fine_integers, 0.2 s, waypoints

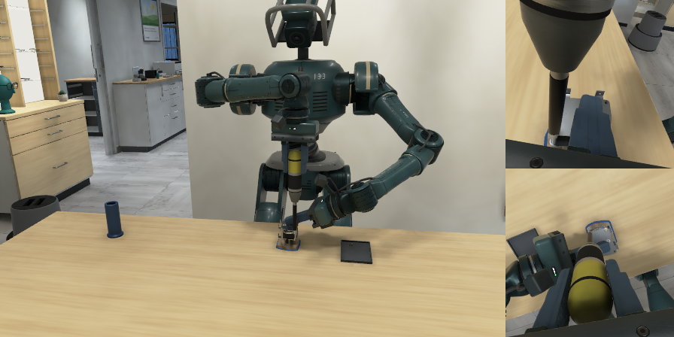R 509 18 229, 0 0 -100, -16 -99 0, 35. L 478 2 70, -15 -90 -42, -99 17 0, 0. Base. Camera 1529 115 530, -94 -19 -28, -19 98 -3
50932,1776,22940,31270,-2548,83,3472,47784,246,7034,13635,-16222,8760,0,0,0,0

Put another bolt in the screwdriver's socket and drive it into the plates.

50977,1748,22181,31267,-2651,-2,0,47839,269,6847,13675,-16248,8732,394,-1,1,0
